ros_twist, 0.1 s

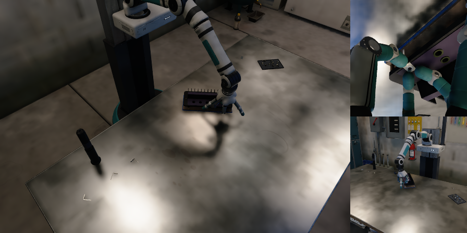R 708 25 37, -12 19 -98, -52 83 22, 18, tips 0 -16 132, 107 -35 135, 10 14 132, -11 14 132, -103 -34 137. Base. Camera 1129 -772 973, -46 46 -76, 71 70 -1

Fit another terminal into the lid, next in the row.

twist: {linear: {x: 0.000, y: 0.000, z: 0.010}, angular: {x: 0.00, y: 0.00, z: 0.00}}
gripper: {position: 0.003}
thumb: {thumb_x: 0.000, thumb_y: 0.000, thumb_z: 0.000}
index: {index_x: 0.000, index_y: 0.000, index_z: 0.000}
middle: {middle_x: 0.000, middle_y: 0.000, middle_z: 0.000}
ring: {ring_x: 0.000, ring_y: 0.000, ring_z: 0.000}
little: {little_x: 0.000, little_y: 0.000, little_z: 0.000}
cmd_vel: {linear: {x: 0.000, y: 0.000}, angular: {z: 0.00}}
